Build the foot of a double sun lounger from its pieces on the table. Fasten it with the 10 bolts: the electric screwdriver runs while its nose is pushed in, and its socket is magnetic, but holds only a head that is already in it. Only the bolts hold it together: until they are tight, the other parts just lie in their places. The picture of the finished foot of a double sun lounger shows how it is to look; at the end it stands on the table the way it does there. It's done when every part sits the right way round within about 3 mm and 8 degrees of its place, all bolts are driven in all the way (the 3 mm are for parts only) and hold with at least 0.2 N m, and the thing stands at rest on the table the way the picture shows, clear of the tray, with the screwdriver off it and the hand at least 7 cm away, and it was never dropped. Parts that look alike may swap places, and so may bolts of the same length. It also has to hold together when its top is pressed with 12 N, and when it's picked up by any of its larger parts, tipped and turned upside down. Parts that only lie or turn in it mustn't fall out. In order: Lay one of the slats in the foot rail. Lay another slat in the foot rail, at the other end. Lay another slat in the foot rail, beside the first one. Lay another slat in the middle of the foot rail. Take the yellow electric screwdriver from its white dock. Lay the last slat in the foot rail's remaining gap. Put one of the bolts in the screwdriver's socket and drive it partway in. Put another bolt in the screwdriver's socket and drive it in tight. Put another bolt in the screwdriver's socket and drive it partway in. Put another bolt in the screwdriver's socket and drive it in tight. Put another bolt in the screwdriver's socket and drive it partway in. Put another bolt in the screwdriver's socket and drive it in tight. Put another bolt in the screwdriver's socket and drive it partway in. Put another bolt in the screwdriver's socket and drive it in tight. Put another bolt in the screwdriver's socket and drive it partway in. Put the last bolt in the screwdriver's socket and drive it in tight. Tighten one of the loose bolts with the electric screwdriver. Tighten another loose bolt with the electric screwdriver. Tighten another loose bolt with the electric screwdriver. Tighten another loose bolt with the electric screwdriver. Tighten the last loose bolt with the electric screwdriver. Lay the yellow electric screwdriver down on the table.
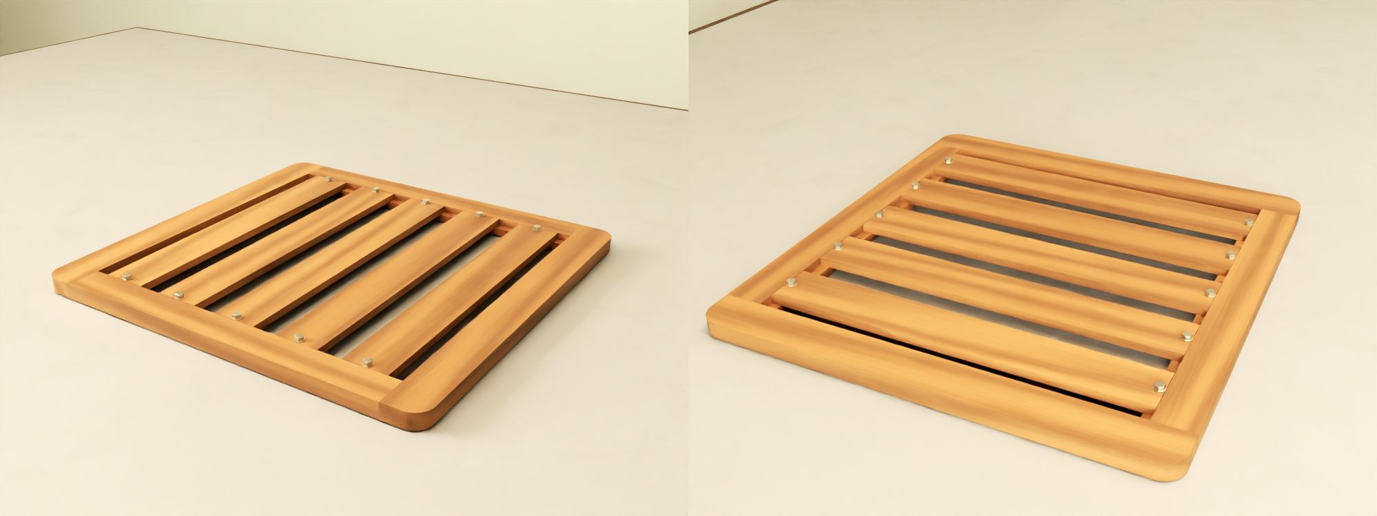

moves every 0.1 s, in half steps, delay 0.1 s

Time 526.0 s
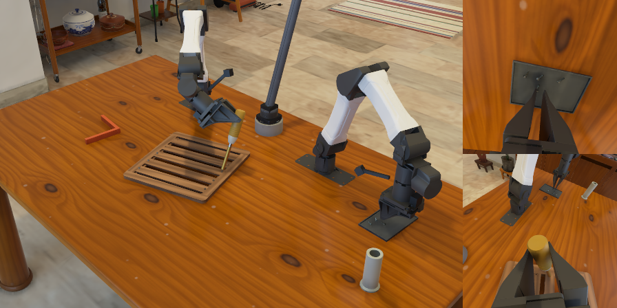C532 R511708638573555459474467409031 L613747565505600495580499560013

R506490505504496493500 L498524499
R493484496509496487500 L500516500
R478476483516494479500 L500510500500502500487
R470474474520494475500
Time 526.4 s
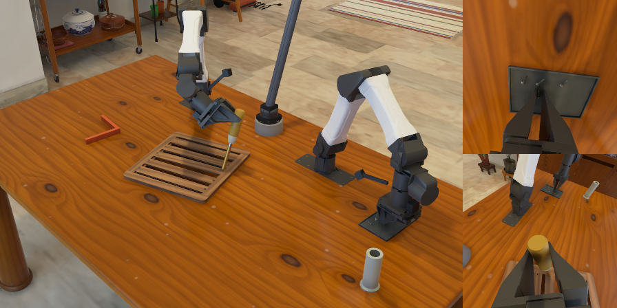C532 R510707637575554461473471408031 L613751564505600495583499555011

R465474470519494472500
R465476467517494472500
R462476467514494472500
R469480481503496476500
